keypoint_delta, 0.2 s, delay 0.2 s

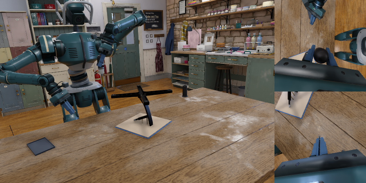R -374 361 952, 53 85 -5, -11 1 -99, 2. L -227 135 1091, -42 90 -14, -33 -1 94, 34. Base. Camera 515, -2 27 96, 100 6 0

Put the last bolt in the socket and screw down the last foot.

R506502485526462572543462583 L454497476514500454497500521 B500500500
